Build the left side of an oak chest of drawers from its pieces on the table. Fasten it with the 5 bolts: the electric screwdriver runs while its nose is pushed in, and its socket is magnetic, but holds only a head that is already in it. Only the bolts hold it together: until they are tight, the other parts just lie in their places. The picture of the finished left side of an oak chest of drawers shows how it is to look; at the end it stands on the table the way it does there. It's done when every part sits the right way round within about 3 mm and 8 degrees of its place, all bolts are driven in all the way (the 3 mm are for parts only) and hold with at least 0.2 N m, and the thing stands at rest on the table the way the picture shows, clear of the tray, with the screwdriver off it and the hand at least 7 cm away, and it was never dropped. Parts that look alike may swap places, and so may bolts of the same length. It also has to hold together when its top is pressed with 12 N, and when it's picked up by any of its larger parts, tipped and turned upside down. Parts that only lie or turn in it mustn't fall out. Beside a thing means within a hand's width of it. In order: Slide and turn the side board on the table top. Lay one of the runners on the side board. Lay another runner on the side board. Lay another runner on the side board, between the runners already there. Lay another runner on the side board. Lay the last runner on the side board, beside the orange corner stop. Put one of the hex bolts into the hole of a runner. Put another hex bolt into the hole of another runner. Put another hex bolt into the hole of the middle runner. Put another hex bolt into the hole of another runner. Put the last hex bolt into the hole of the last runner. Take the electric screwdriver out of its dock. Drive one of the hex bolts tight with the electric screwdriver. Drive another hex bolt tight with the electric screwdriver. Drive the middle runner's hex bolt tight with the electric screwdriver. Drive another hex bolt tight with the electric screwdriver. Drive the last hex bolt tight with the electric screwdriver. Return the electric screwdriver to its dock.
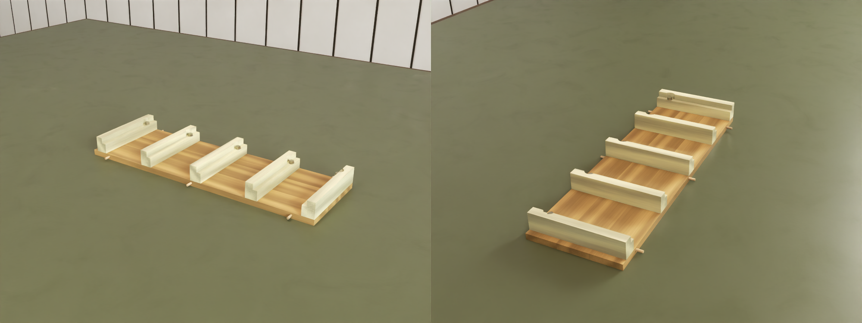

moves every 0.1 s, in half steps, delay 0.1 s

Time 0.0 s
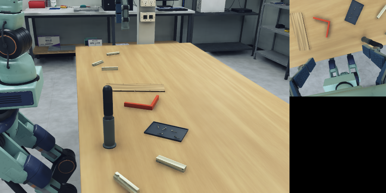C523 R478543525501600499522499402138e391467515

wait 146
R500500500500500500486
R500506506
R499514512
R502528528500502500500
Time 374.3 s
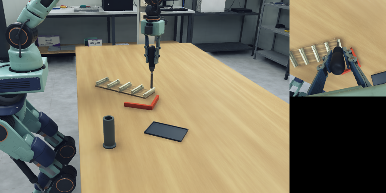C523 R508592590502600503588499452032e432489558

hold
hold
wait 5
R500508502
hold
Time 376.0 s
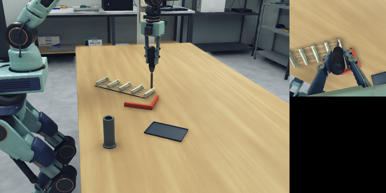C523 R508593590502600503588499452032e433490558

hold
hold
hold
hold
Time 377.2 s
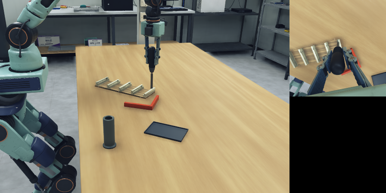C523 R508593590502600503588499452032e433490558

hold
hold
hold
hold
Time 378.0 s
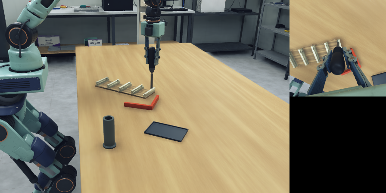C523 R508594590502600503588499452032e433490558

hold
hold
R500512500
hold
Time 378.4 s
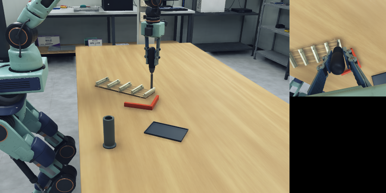C523 R508594590502600503588499452032e433490558

hold
hold
hold
hold
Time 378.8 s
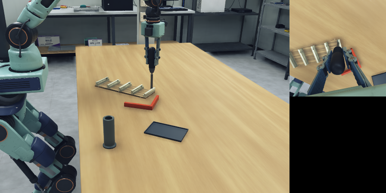C523 R508594590502600503588500452032e433490558

hold
R500512500
hold
hold
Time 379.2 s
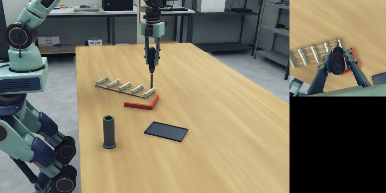C523 R508594590502600503588499452032e433490558

hold
hold
hold
hold
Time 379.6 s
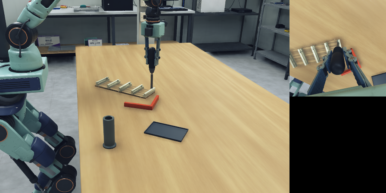C523 R509594590502600503588499452032e433490558

hold
hold
hold
hold
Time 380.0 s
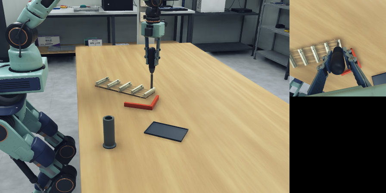C523 R509594590502600503588499452032e433490558

hold
R500512500
hold
hold
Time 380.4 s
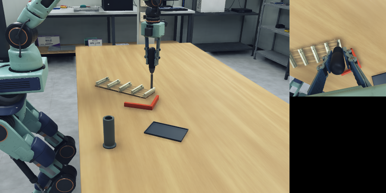C523 R509594590502600503588499452032e433490558

hold
Re497500514
hold
hold
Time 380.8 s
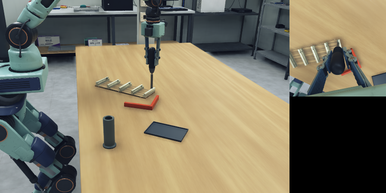C523 R509594590502600503588500452032e433490560

hold
hold
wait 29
R496512502498500498500
R490512505496500494500
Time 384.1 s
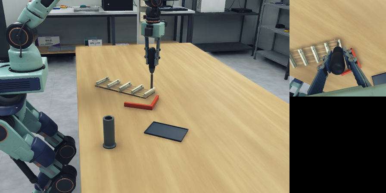C523 R509594590502600503588499452032e433490560

R481510509493500487500
R475508512491500483500
R471508516488500479500
R471510516486500479500
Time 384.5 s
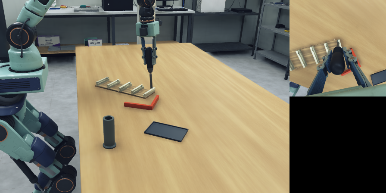C523 R505594592512599498587488452032e426485563

R471512516488500479500
R469514514487500481500
R473506514489500485500
R481496511493500489500
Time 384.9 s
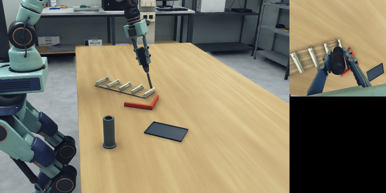C523 R498595595531594488583467454032e414479570

R488480493498500500500
R492460471502500504500
R494448447505500510500
R498444426509500515500
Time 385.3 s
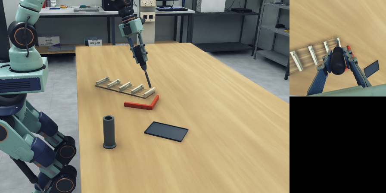C523 R495592594533593485581463455032e409476569

R497446412509500515500
R489456405507500513500
R483464402505500510500
R481472398503500510500
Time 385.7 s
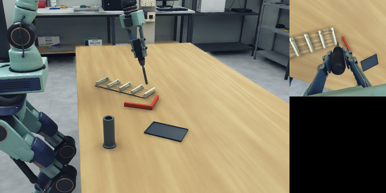C523 R494581576524597492585475453032e404472558

R479476400503500508500
R479476400504500506500
R479476400502500506500
R479478398501500508500
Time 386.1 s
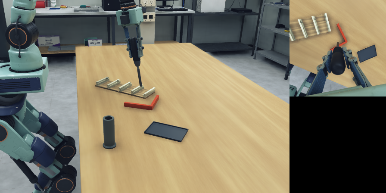C523 R489575554518598495586482453032e398470552

R479480398501502508500
R479482400502502506500
R479482402504500506500
R479482400504500506500
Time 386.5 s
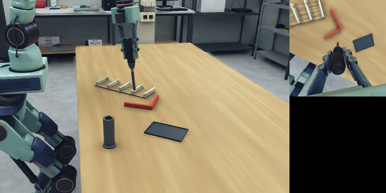C523 R485571532512599497587488452032e396470547

R479482398502500506500
R477482400502500506500
R476482398502500506500
R478484398502500506500
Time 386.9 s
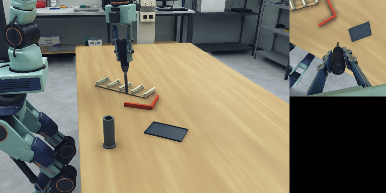C523 R480567509508600500587493452032e399471542

R479486402502500506500
R481492410502500504500
R482498420
R481502428500500502500
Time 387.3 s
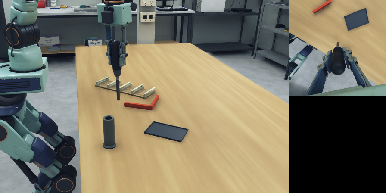C523 R476564488503600503588498452032e404474535

R481502434
R481504436
R484504447
R489504461
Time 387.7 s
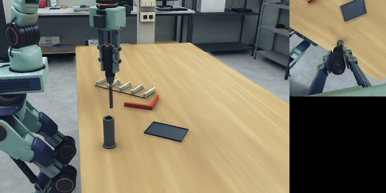C523 R472565473502600503588499452032e407476528

R494502477
R497500492
hold
hold
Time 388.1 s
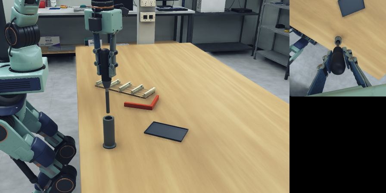C523 R470566467503600503588499452032e408478526

hold
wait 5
R500506500
R498514500
R498528500500500498500
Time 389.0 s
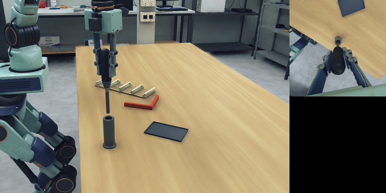C523 R470567467503600503588499452032e408478526

R498538500
R498550500
R500558502
R500560502
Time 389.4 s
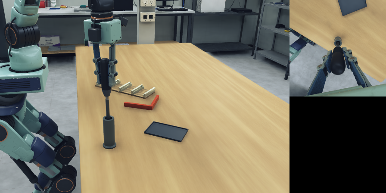C523 R470575467503600503588498452032e409478525

R502560500
R502552498
R500546500
R498532500
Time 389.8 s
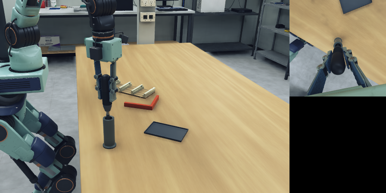C523 R470588467503600503588499452032e413481522

R498522500
R500516500
R500516500
R500512500
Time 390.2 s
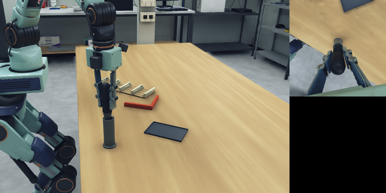C523 R470595467503600503588498452032e414483521

R498506500
R498504498
hold
R498502498
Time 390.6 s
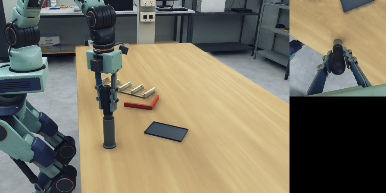C523 R470596468504600503588498452032e415483520

hold
hold
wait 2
R498502498498502502530
hold
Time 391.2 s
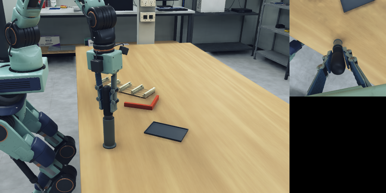C523 R471597468504600503588498452032e415483520

R498502498500500500500
hold
hold
hold
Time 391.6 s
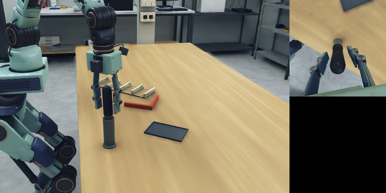C523 R470597467504600503587498452062e415483520

R498500498
R495498492
R489494481
R482488469
R477480458
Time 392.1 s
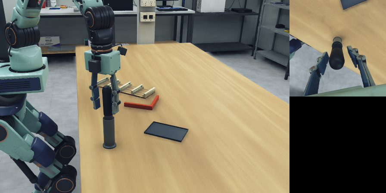C523 R469596464503600503587498452062e415483519

R474474450
R472468446
R474466448
R477468456
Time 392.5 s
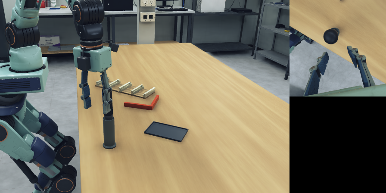C523 R463590453504600503588498452062e412484516

R484480471
R491488481
R497496492
hold
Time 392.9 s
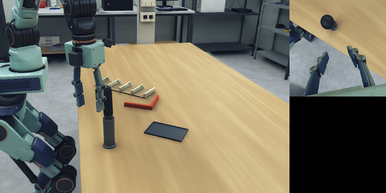C523 R460586447504600503587498452062e411484513

hold
hold
hold
hold
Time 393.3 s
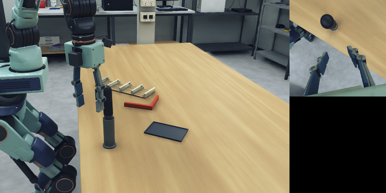C523 R460586447504600503587498452062e411484513

hold
hold
hold
hold
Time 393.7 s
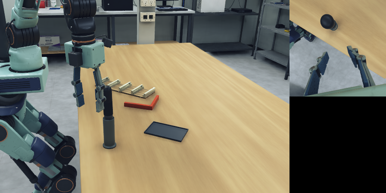C523 R460586447504600503587498452062e411484513

done
